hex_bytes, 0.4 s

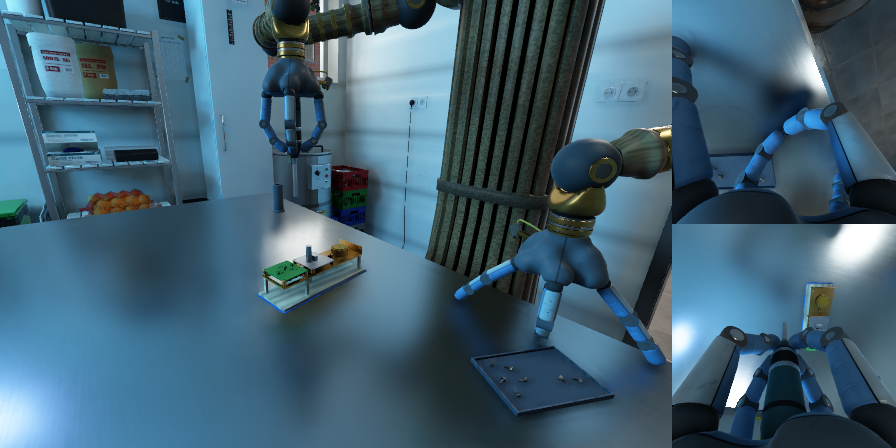R -96 56 739, 0 100 -1, 2 -1 -100, 27, tips 0 -22 176, 23 0 175, 0 24 177, -24 0 176. L 369 342 461, 0 100 0, 60 0 80, 8, tips 0 14 163, 141 0 162, 0 -14 163, -142 0 161. Base. Camera 345, 0 32 95, 100 -1 0

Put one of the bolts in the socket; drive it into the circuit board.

800800800800800800F058008008008008008008008008008008008007E68007D6800800800F4D8008008008118007EE80080C7FF7E98007E4800800800
